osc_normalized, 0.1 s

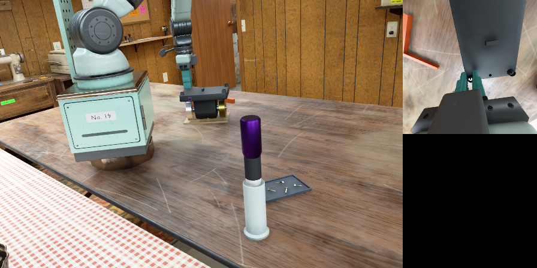R 217 348 129, 0 0 -100, -17 -99 0, 14. Camera 243 -975 408, 0 94 -35, 99 -4 -10

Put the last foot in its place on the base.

[0.000, 0.000, 0.000, 0.000, 0.000, 0.000, 0.40]
